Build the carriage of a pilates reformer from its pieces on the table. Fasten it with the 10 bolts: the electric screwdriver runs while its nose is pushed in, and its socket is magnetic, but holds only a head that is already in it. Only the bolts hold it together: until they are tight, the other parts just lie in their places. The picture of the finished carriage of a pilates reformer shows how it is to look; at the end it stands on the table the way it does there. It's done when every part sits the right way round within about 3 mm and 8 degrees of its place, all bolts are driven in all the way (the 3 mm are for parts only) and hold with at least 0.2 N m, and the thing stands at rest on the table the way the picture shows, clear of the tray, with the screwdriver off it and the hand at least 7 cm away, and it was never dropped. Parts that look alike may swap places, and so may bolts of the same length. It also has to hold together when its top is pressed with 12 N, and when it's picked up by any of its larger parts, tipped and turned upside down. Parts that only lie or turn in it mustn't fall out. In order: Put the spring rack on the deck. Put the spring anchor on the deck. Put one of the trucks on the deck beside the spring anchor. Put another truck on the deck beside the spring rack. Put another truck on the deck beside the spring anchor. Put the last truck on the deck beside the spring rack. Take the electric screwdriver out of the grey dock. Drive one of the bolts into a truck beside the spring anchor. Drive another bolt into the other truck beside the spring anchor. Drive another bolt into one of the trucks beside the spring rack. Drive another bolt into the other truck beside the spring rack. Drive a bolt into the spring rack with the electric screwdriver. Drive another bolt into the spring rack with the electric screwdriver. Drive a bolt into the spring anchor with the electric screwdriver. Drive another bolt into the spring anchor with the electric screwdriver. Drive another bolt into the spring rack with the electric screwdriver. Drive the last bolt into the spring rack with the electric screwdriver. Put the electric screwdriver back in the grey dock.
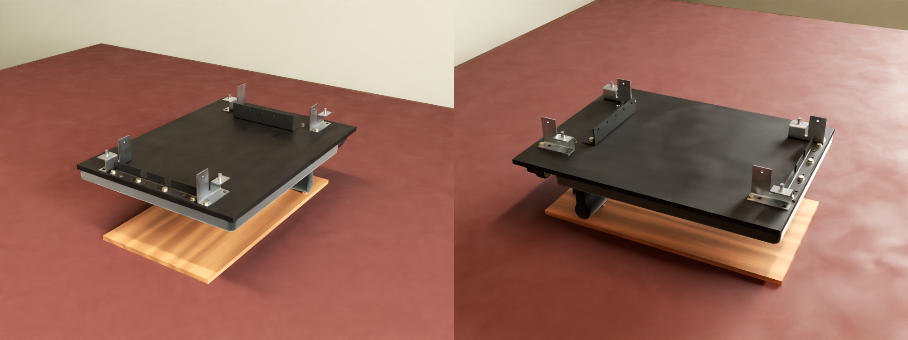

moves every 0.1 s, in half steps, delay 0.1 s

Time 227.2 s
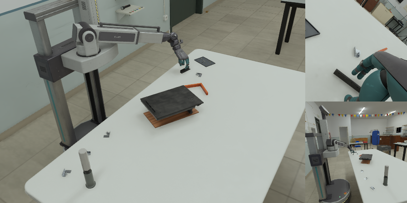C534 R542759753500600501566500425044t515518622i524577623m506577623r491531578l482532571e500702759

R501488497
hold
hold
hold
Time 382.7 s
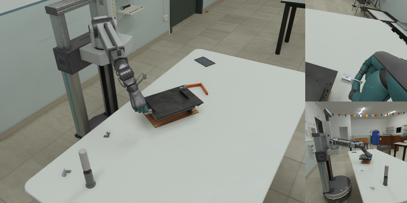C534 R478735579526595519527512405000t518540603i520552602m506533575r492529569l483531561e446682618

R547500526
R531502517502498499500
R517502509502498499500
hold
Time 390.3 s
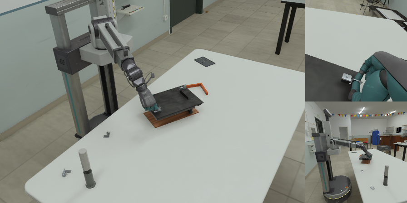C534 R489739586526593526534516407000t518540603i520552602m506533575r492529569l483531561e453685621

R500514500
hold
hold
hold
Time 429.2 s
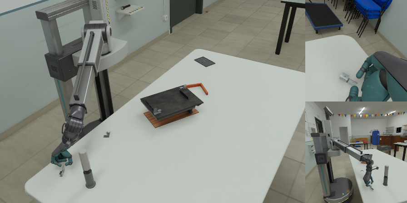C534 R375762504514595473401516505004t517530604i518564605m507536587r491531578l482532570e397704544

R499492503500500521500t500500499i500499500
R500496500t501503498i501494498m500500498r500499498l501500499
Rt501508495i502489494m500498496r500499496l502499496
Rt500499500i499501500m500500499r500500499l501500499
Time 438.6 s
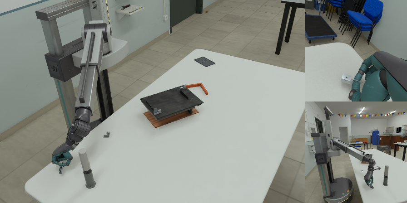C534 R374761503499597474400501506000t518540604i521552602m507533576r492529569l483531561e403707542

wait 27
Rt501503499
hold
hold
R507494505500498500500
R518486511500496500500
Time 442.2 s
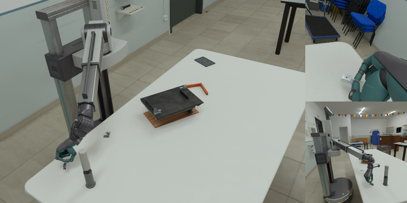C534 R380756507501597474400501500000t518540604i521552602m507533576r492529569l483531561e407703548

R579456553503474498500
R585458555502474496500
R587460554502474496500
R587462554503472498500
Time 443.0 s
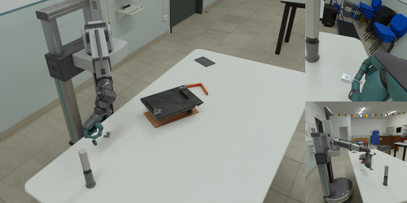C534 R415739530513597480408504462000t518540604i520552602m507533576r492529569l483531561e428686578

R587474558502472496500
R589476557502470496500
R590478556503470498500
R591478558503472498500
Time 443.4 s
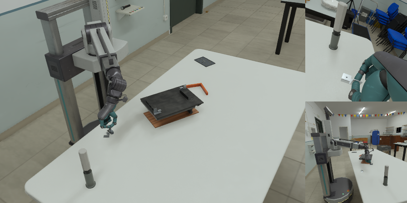C534 R434734542518597484418506444000t518540604i520552602m507533576r492529569l483531561e438681592

R591482558502472496500
R591484558502470496500
R592486560504470495500
R592488560504470495500
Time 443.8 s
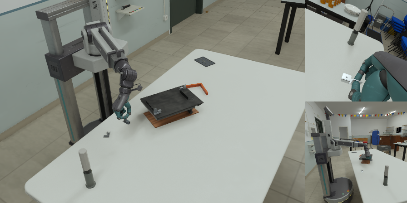C534 R453729555522597490431508428000t518540604i520552602m507533576r492529569l483531561e448677605

R591490558502470496500
R593492557503470498500
R593494557505470497500
R595496556504470495500
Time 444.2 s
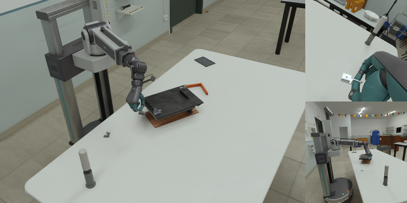C534 R472727569525597497449510415000t518540604i520552602m507533576r492529569l483531561e457674616

R595498556502470496500
R596502558502470496500
R596504558504472495500
R595504556504472495500
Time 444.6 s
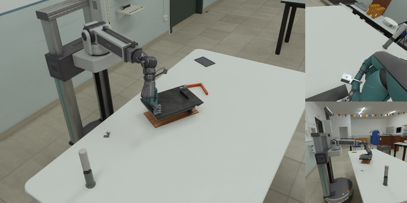C534 R492726582526596504468512406000t518540604i520552602m507533576r492529569l483531561e468674625

R594506554502470496500
R592508555502470496500
R593512557505470497500
R593514557505470497500
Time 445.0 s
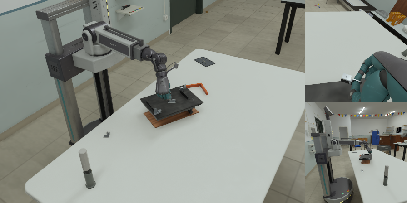C534 R512727594527596511489514402000t518540604i520552602m507533576r492529569l483531561e479674633

R595518556504470495500
R592520555502472496500
R586524552502474496500
R577526546502476496500
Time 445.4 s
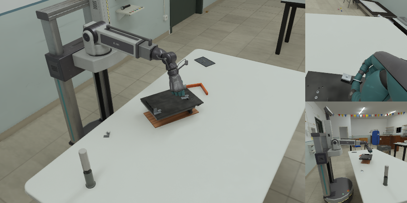C534 R531731607525595518510516402000t518540604i520552602m507533576r492529569l483531561e492677639

R561524534503480498500
R544518523503486498500
R525512511
R509506504501496497500
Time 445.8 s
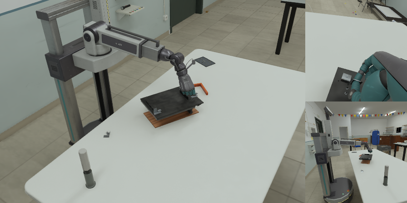C534 R544735616523595523525517405000t518540604i520552602m507533576r492529569l483531561e501681642

hold
Ri500497498
hold
hold
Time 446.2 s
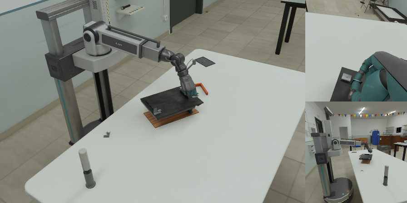C534 R545736616524594524526517405000t518540604i520552602m507533576r492529569l483531561e501682642

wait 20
Rt500502499
hold
hold
hold
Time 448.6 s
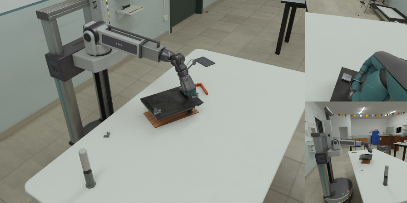C534 R545736616524594524526517405000t518540604i520552602m507533576r492529569l483531561e501682642

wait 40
R501506497502498499500
R501514495503494498500
R500520493504490495500
R500522493503490494500
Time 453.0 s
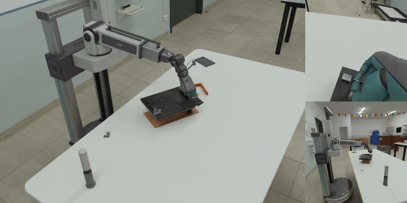C534 R545738616524594525528518406000t518540604i520552602m507533576r492529569l483531561e501683641

R500522493502492496500
R500518496
R501512497
R500504500502500499500
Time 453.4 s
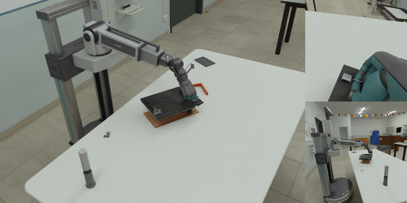C534 R546742615525593528534519408000t518540604i520552602m507533576r492529569l483531561e500687638

hold
R499500498
R501500497
hold
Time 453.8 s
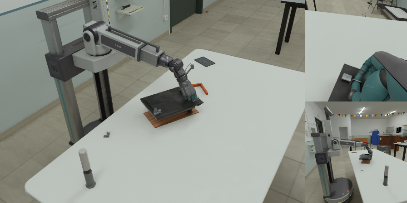C534 R546742615525592529534519408000t518540604i520552602m507533576r492529569l483531561e499687638

hold
hold
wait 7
Rt500503498
hold
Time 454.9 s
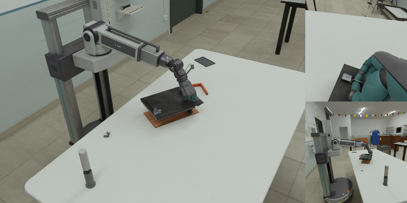C534 R546742615525592529534519408000t518540604i520552602m507533576r492529569l483531561e499687638

hold
hold
Rt501503499
hold
hold
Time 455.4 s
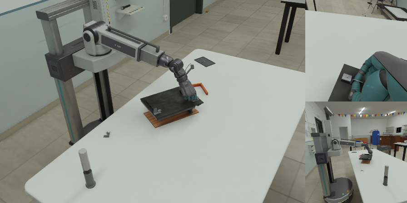C534 R546742615525592529534519408000t518540604i520552602m507533576r492529569l483531561e499687638

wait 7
Ri500498499
hold
hold
hold
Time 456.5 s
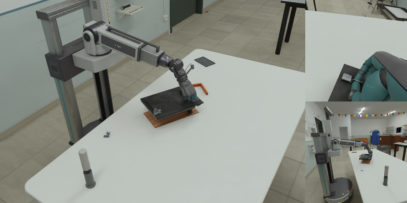C534 R546742615525592529534519408000t518540604i520552602m507533576r492529569l483531561e499687638

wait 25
Rt500503498
hold
hold
hold
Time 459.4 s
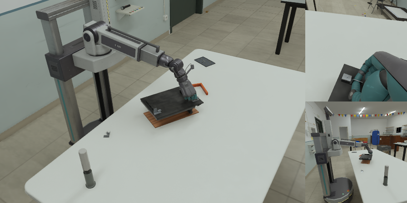C534 R546742615525592529534519408000t518540604i520552602m507533576r492529569l483531561e499687638

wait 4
R499502498499500498500
R499504498498498497500
R499504498498498497500
hold
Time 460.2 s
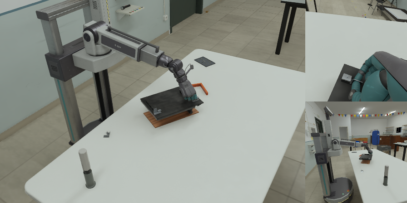C534 R546743615526592528535518408000t518540604i520552602m507533576r492529569l483531561e499688638

hold
hold
hold
hold
hold
hold
hold
hold
hold
hold
hold
hold
hold
hold
hold
hold
hold
hold
hold
hold
hold
hold
Rt501503499
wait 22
Rt500503498
hold
hold
hold
hold
hold
hold
hold
hold
hold
hold
hold
hold
hold
hold
hold
hold
hold
Rt500502499i500499499r500500499l501500500
Rt500501500i500499500r500500499l501500500
Rt500499500i500501500r499500500l500500501
Rr499500500l500500501
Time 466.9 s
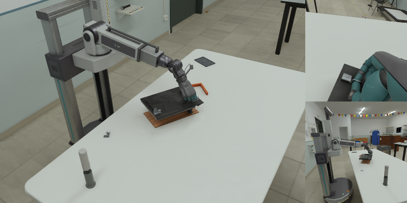C534 R545743615527592528535517408000t518540604i520552602m507533576r492529569l483531561e498688638

Rt500499500i500502500r500500499
Rt500498501r500500499
Rt500495500i499505502
Rt500491501i498510503m500501504r500501503l500500504
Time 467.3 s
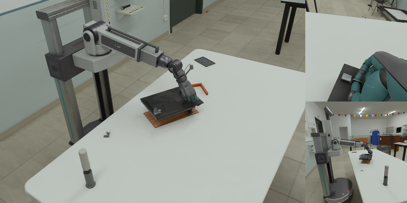C534 R545743615527592528535518408000t518538604i520554602m507533576r492529569l483531561e498688638

Rt500490500i498512503m500502508r500500504l500501506
Rt499491500i498511502r500500505
Rt500495500m499502507r499501503l500501504
Rt500499500m499501503r499501503l500501504
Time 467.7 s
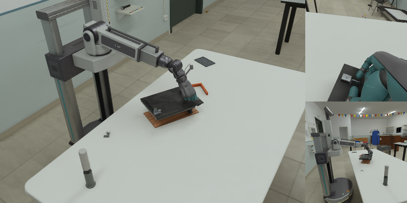C534 R545743615527592528535518408007t517528604i518565605m507534582r492529574l483531566e498688638

Rt500501500m499501503l500501502
Rr500501502l500501502
Rl500501502
hold
hold
Rl500500501
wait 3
R501498497
R497490495
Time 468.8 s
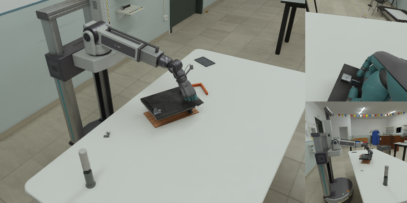C534 R545743615527592528535518408010t517527604i517568606m506536586r491531578l482532570e498688638

R493480492
R492470491
R491470489
R492474491
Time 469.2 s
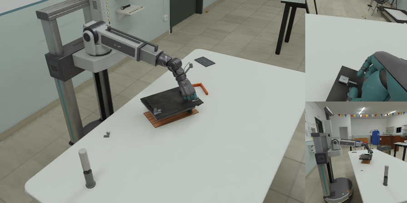C534 R544739614527592528535518408010t517527604i517568606m506536586r491531578l482532570e497685638

R496482493
hold
hold
hold
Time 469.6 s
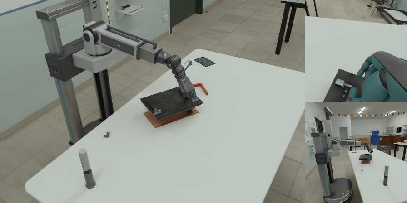C534 R543735613527592528535517408010t517527604i517568606m506536586r491531578l482532570e496682637

hold
hold
R499500498
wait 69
R501496497
R501488497
R499484498
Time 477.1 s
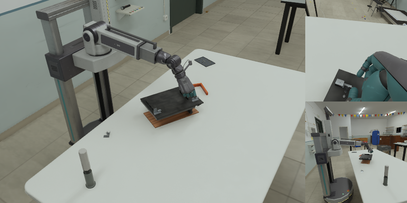C534 R543734613527592528535518408010t517527604i517568606m506536586r491531578l482532570e496682637

R500482500
R502488499
R501494497
hold
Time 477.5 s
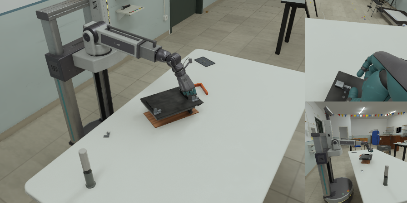C534 R543731613527592528535517408010t517527604i517568606m506536586r491531578l482532570e496679637

hold
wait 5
B497496500
B492490500
B486482500
